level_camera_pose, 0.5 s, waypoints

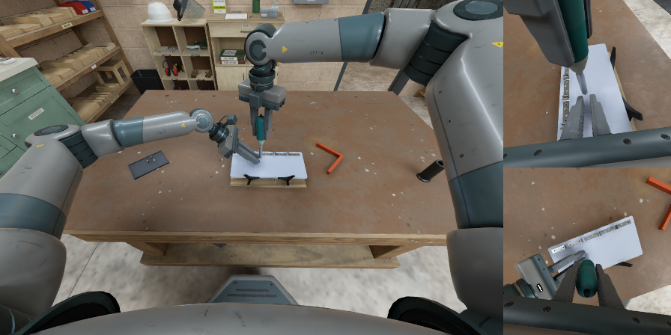R 33 382 470, 3 100 0, 86 -3 -51, 32. L 17 511 468, 70 71 -1, -1 0 -100, 13. Base. Camera 576, 0 77 64, 100 0 0
R508596367503600500586497449032 L504628367570571499499500400013 B500500500

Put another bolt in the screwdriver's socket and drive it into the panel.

R513595378499600500586501449000 L479623370559580500506495400013
